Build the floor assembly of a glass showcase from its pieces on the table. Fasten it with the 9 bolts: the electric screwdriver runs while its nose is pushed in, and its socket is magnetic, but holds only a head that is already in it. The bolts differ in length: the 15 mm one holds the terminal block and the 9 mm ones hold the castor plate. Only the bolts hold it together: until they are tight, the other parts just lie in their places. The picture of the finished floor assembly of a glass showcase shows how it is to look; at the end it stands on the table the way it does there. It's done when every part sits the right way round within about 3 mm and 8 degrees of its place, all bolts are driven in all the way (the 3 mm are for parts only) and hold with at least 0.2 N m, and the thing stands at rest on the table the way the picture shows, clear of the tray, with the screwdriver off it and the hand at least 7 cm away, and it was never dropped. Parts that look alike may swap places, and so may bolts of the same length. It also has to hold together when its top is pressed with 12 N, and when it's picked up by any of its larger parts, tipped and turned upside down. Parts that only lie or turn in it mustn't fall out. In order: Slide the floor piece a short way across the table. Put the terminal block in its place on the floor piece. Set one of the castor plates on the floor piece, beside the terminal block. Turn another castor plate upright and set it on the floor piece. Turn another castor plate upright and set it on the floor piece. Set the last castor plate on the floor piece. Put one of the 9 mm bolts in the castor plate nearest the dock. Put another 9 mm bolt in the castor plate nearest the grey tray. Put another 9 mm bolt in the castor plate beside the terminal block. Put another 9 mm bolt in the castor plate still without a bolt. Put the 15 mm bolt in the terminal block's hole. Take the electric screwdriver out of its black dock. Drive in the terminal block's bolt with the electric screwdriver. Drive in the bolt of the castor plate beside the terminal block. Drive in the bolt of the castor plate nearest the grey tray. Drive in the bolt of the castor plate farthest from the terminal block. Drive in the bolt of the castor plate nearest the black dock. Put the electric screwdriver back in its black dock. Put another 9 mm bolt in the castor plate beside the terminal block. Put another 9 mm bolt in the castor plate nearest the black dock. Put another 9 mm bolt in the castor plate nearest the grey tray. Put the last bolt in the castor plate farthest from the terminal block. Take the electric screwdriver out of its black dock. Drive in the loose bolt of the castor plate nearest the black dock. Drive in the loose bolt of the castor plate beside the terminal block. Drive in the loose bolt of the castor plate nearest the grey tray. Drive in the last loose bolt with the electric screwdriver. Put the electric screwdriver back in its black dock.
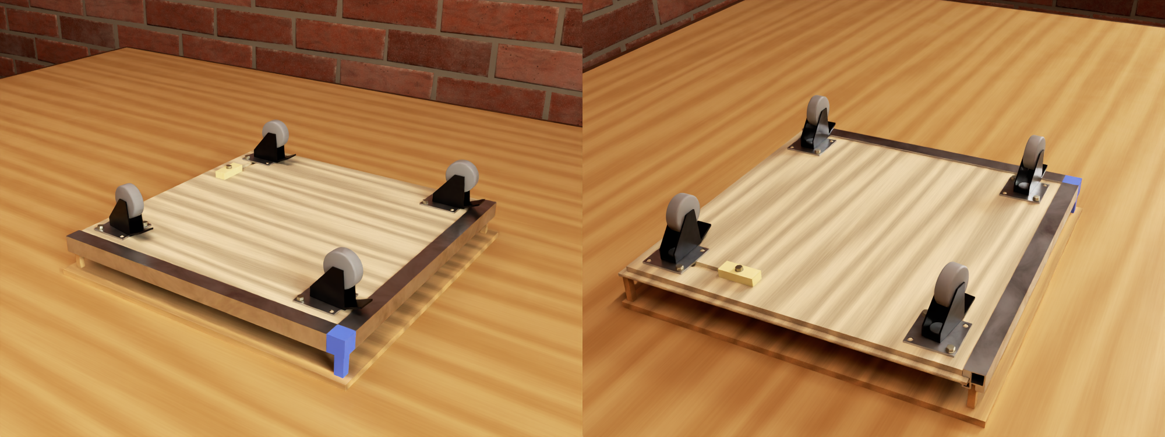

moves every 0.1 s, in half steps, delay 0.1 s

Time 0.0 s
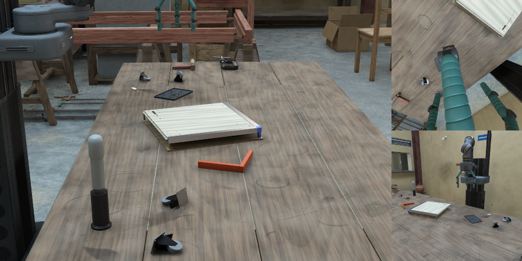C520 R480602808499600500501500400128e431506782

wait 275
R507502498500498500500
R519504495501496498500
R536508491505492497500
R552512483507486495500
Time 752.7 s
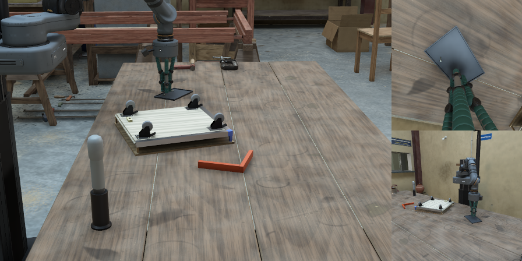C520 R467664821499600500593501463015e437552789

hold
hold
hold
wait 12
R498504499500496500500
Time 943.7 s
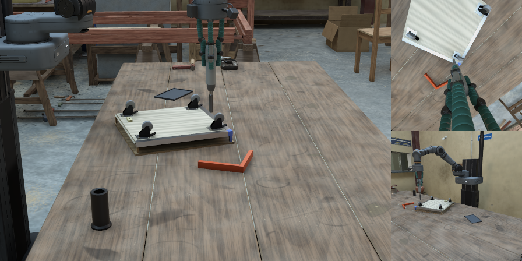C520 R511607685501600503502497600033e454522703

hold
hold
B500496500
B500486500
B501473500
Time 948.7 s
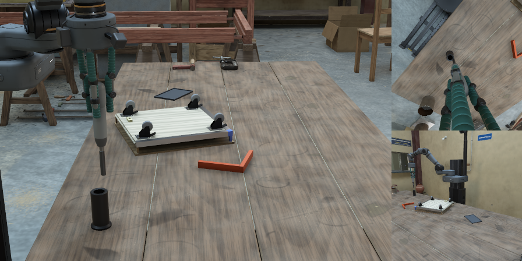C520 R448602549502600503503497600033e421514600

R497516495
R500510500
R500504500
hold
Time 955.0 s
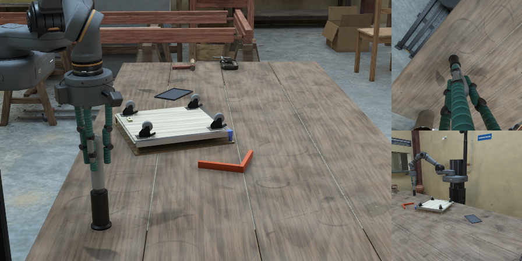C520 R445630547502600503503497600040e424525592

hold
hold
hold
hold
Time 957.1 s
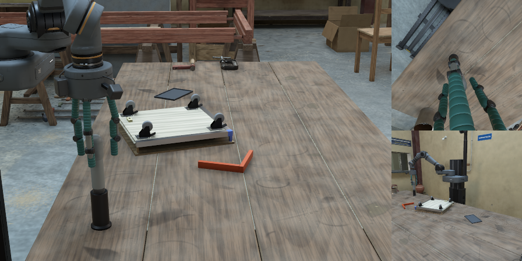C520 R445625548501600502503498600070e424523593

R500436500
R500434500
R500440500
R501450498
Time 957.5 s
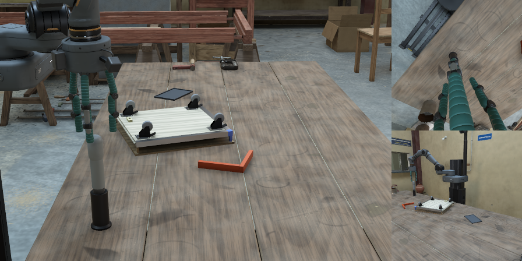C520 R445611548502600502503498600070e421518597

R500466497
R500480497
R500490497
hold
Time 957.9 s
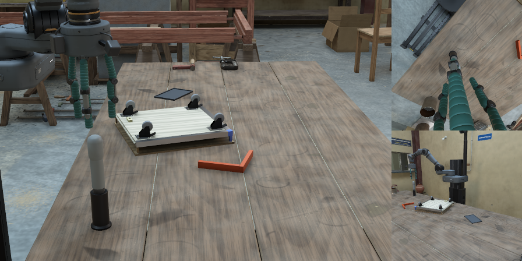C520 R445604547501600502503498600070e420515598

hold
hold
hold
hold
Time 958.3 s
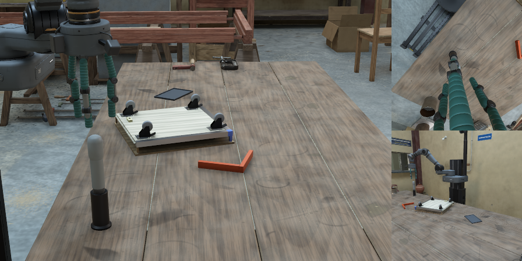C520 R445604547501600503503497600070e420515598

hold
hold
hold
hold
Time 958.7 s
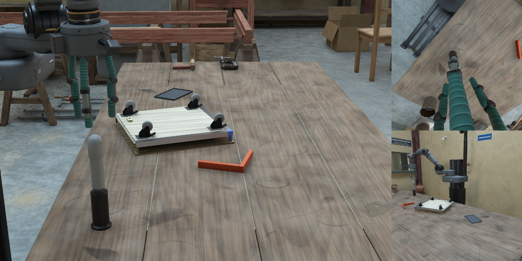C520 R445604547501600503503497600070e420515598

done
